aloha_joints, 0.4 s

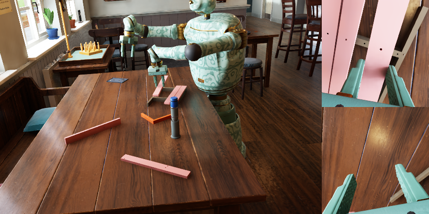R joints 98 61 -66 108 131 -128 1, 512 -323 271, 21 -1 -98, -98 0 -21, 62. L joints 98 2 -96 86 124 -101 -21, 442 -60 109, -9 0 -100, 69 -72 -6, 34. Torso joints 254. Base. Camera 1360 1378 683, -49 -78 -39, -83 56 -6
[1.707, 0.033, -1.674, 1.500, 2.158, -1.769, -0.371, 0.31, 1.705, 1.064, -1.153, 1.892, 2.288, -2.226, 0.017, 0.56, 0.254, 0.000, 0.000, 0.000]

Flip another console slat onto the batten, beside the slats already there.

[1.702, -0.091, -1.734, 1.356, 2.209, -1.864, -0.420, 0.00, 1.705, 1.064, -1.153, 1.893, 2.288, -2.225, 0.018, 0.56, 0.254, 0.000, 0.000, 0.000]
